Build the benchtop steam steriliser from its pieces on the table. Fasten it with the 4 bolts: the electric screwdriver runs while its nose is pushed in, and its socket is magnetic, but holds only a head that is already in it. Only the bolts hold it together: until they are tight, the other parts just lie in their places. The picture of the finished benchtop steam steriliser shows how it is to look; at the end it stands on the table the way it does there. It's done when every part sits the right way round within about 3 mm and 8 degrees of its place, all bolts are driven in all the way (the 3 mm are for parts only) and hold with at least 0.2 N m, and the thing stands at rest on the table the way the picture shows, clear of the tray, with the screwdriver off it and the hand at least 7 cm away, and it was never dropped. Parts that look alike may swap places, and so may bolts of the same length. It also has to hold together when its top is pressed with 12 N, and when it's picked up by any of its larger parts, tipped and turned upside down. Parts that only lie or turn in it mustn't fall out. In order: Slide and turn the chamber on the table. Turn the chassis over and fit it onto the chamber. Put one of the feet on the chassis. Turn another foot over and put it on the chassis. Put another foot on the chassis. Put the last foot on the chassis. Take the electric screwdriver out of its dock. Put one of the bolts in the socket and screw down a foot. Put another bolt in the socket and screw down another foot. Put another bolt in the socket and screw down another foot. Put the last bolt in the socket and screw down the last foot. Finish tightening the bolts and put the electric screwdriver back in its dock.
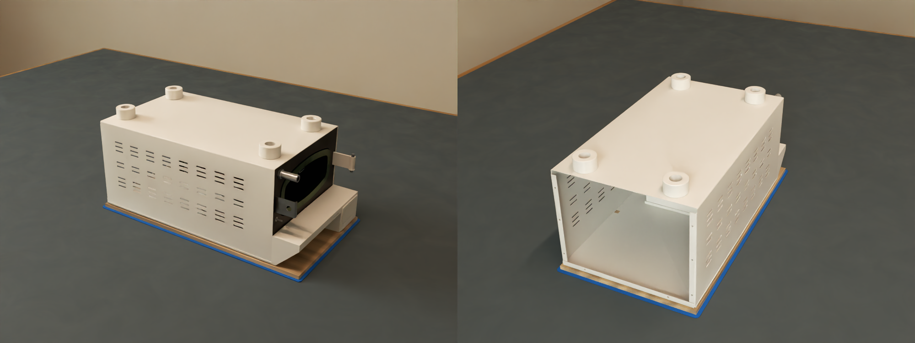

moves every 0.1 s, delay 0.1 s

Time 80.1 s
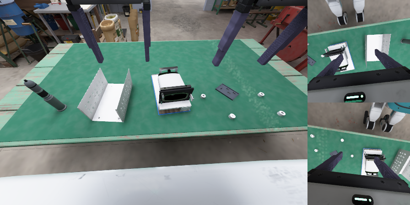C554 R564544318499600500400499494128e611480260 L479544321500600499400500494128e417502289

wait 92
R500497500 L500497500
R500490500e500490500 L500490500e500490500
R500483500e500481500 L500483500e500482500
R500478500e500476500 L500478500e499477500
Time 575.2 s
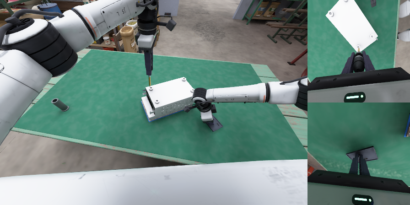C554 R591645317555583491516501599006e608547292 L497582356501600500483500401030e448525300

hold
hold
hold
hold
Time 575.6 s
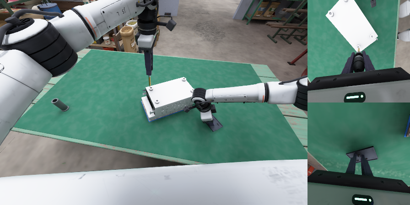C554 R591645317556582490516500599011e607548292 L497582356501600500483500401030e448525300

hold
hold
hold
hold
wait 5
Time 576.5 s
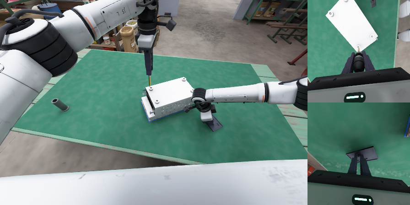C554 R591645317556582491516500599011e607548292 L497582356501600500483500401030e448525300

hold
hold
hold
hold
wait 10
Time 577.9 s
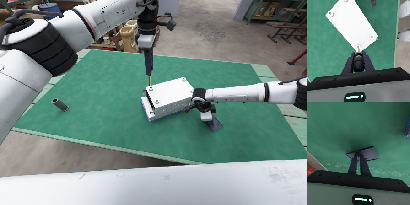C554 R591645317556582491516500599011e607548292 L497582356501600500483500401030e448525300

hold
hold
hold
hold
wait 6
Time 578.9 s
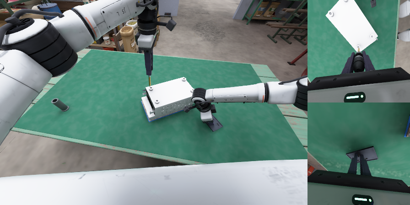C554 R591645317556582491516500599011e607548292 L497582356501600500483500401030e448525300

hold
hold
hold
hold
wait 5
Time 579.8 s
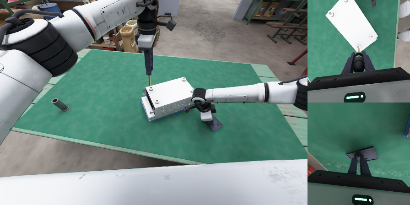C554 R591645317556582491516500599011e607548292 L497582356501600500483500401030e448525300

hold
hold
hold
hold
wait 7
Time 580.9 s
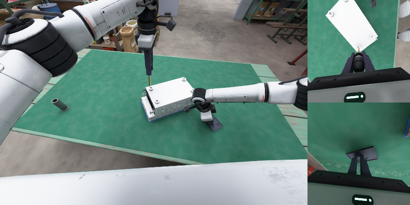C554 R591645317556582491516500599011e607548292 L497582356501600500483500401030e448525300

hold
hold
hold
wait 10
R500497500500500501500
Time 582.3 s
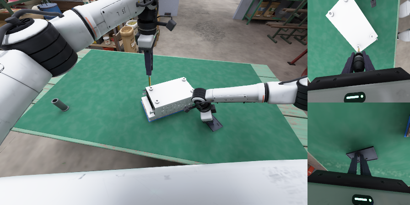C554 R591645317556582491516500599011e607548292 L497582356501600500483500401030e448525300

R500489499501500503500
R501487499501500506500
R502493499502500511500
R503498500502500516503
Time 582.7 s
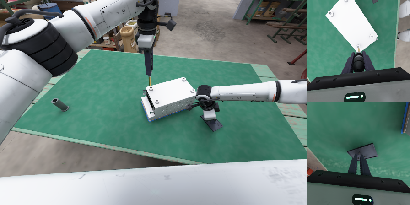C554 R591641316548588492516500599011e614544287 L497582356501600499483500401030e448525300

R503498500503500517500
R503498499503500517500
R503498499503500518496
R503498500503500517500
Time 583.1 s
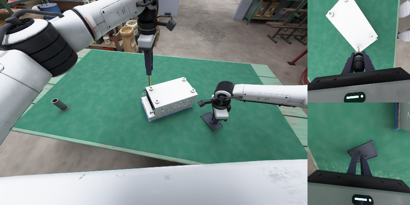C554 R593640316522597496516500599014e627541273 L497582356501600499483500401030e448525300

R502498499503500516500
R502498499502500514500
R502498499501501510500
R501499500501501506500
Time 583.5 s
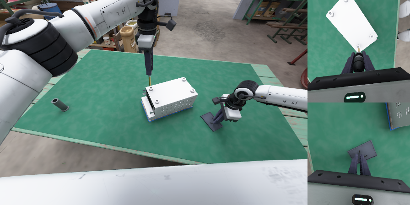C554 R593639316502600499516500599010e633539263 L497582356501600500483500401030e448525300

hold
hold
hold
hold
hold
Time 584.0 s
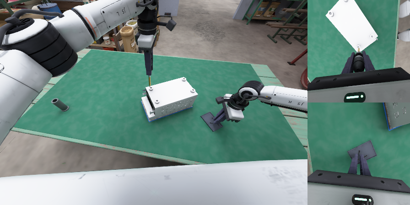C554 R593639316500600500517500599010e634539262 L497582356501600500483500401030e448525300

hold
hold
hold
hold
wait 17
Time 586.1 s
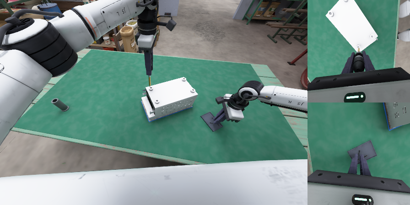C554 R593639316500600500517500599010e634539262 L497582356501600500483500401030e448525300

hold
hold
hold
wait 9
R500501500
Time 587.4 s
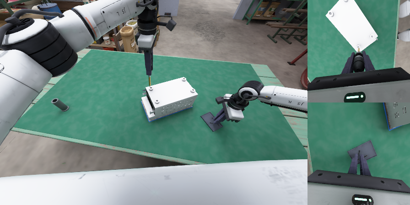C554 R593639316500600500517500599010e634539262 L497582356501600500483500401030e448525300

R500503499500501500500
R500505499
R500505500500501500500
R500504500500502500500
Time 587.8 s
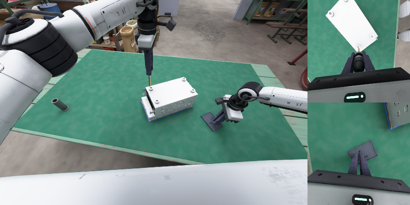C554 R593641316500600500518500598010e633540262 L497582356501600500483500401030e448525300

R500504500
R500505500500501500500
R499505500500501500500
R500505500500501500500
